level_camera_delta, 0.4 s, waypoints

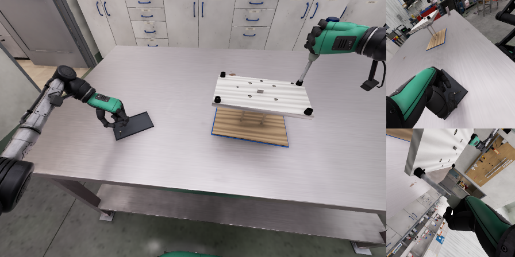R 363 202 548, 4 9 100, -99 16 3, 0, tips 35 64 103, 20 39 66, 6 37 66, -9 34 62, -22 33 58. L -290 460 413, 4 98 -18, -99 2 -10, 4, tips 18 -33 107, 18 -60 108, 6 -44 74, -10 -40 66, -22 -40 59. Base. Head 7 39. Camera 490, -1 75 66, 100 2 0

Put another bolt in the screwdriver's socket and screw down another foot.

R500506501501500500500t499500500i501507490m500509495r499508494l501508491 L501500501500500500499t500500500i500501500m500500500r500500499l500500500 B500500500
